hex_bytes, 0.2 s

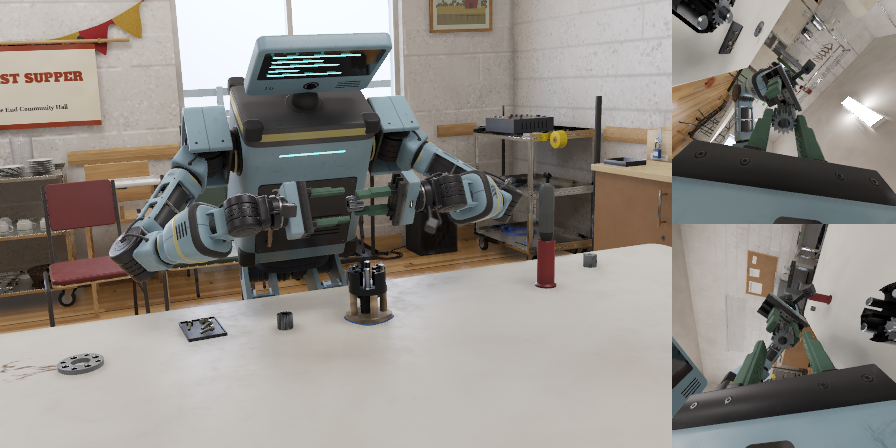R -2 256 1456, 95 0 31, 13 91 -39, 51. L 40 255 1470, -95 0 -32, 14 -90 -41, 31. Base. Camera 1247, -1 20 98, 100 5 0

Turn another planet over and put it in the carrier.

8007FE8678008008008A7800800800800800800FD4800800800
